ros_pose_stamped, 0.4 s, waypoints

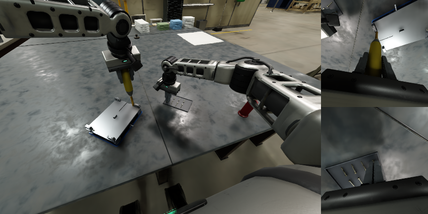R 549 -212 15, 0 0 -100, 77 64 0, 2. L 538 -16 201, 29 5 -95, -18 98 0, 34. Base. Head -18 47. Camera 115 -25 455, 65 -21 -73, -31 -95 0
right_pose: {position: {x: 0.5493, y: -0.2120, z: 0.0153}, orientation: {x: 0.423, y: 0.906, z: -0.001, w: 0.001}}
right_gripper: {position: 0.0017}
left_pose: {position: {x: 0.5382, y: -0.0163, z: 0.2009}, orientation: {x: -0.087, y: 0.985, z: 0.011, w: 0.150}}
left_gripper: {position: 0.0337}
base: {forward: 0.0000, left: 0.0000, turn_left: 0.000}
head: {pan: -0.317, tilt: 0.818}

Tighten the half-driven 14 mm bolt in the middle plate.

right_pose: {position: {x: 0.5495, y: -0.2121, z: 0.0133}, orientation: {x: 0.423, y: 0.906, z: -0.001, w: 0.002}}
right_gripper: {position: 0.0000}
left_pose: {position: {x: 0.5384, y: -0.0162, z: 0.1971}, orientation: {x: -0.087, y: 0.985, z: 0.011, w: 0.148}}
left_gripper: {position: 0.0000}
head: {pan: -0.316, tilt: 0.818}
